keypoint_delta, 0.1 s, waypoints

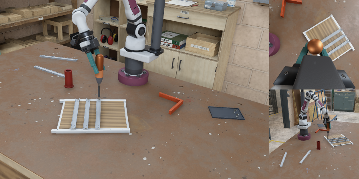R -127 517 1181, 40 89 -24, -53 0 -85, 36. Camera 690, 3 46 89, 100 -6 0

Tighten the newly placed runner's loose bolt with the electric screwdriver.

R501504499494500492505500509
